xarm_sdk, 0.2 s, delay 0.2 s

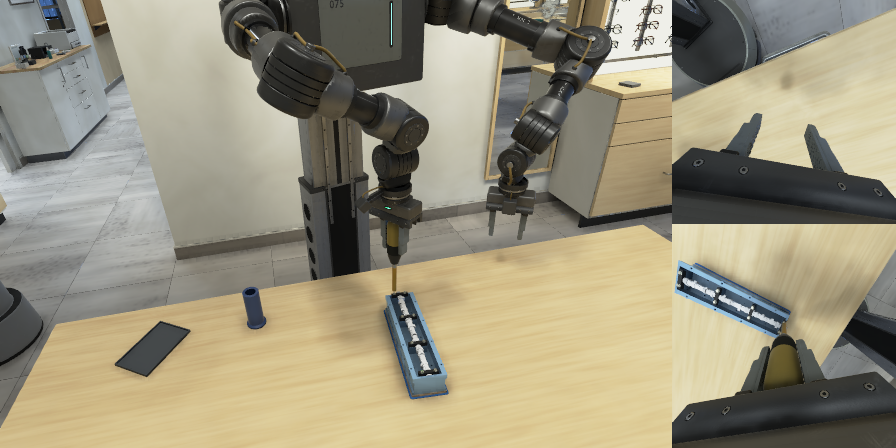R 416 -81 199, 0 0 -100, -93 -37 0, 34. L 401 268 116, 0 0 -100, 73 68 0, 60. Base. Camera 1123 -507 744, -80 32 -51, 41 91 -7
right.set_servo_cartesian([416.1, -80.9, 198.8, 179.9, -0.2, -68.2])
right.set_gripper_position(266)
left.set_servo_cartesian([401.3, 267.6, 115.8, 179.8, 0.1, 132.9])
left.set_gripper_position(465)
base.move(0.0, 0.0, 0.0)

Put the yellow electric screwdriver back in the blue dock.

right.set_servo_cartesian([411.4, -92.1, 218.3, 179.9, -0.2, -69.7])
right.set_gripper_position(189)
left.set_servo_cartesian([401.1, 267.5, 115.7, 179.8, 0.0, 132.9])
base.move(-0.2, 0.0, 0.0)
